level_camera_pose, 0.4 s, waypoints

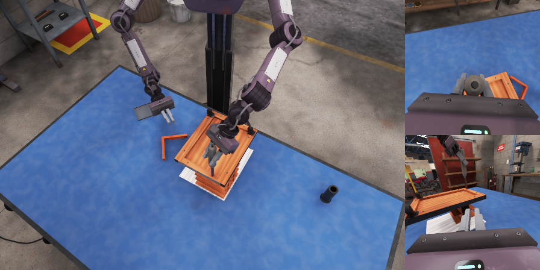R -185 1001 765, 47 7 -88, -88 1 -47, 9. L -7 864 485, -47 80 -36, -60 0 80, 29. Base. Camera 1186, -3 83 56, 100 4 0
R454750441547507412412501453009 L498716371453580464440500580029 B500500500

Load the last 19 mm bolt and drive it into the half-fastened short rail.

L498717372452580464440500580000
